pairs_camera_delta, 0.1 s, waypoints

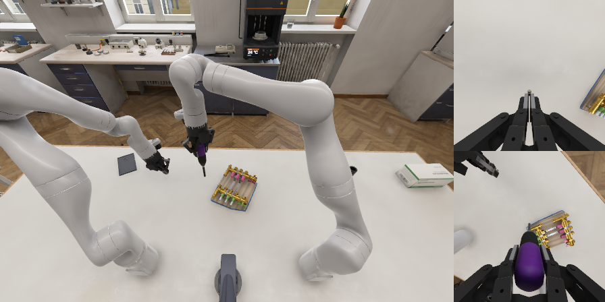R -105 -5 692, 0 68 74, 78 -46 43, 35. L -319 100 895, 26 63 73, 96 -22 -15, 1. Camera 826, 0 -68 -73

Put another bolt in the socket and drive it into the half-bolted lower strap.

R: position x=+0 y=-1 z=-1 rotation rx=+0.0 ry=+0.0 rz=+0.0 grip=-35 | L: position x=+20 y=+7 z=-7 rotation rx=+4.8 ry=+13.0 rz=+6.3 grip=-1
